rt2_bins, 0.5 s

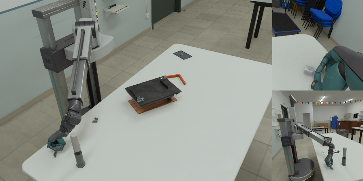R 411 -705 14, 14 -22 -97, -86 -51 -1, 0, tips 17 40 104, 20 52 102, 7 33 78, -8 29 71, -17 31 62. Base. Camera 1387 -1254 1103, -49 66 -57, 82 57 -4

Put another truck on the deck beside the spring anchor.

0 127 128 145 128 128 128 255 128 128 128 128 127 127 128 128 127 128 128 127 128 128 128 128 128 128
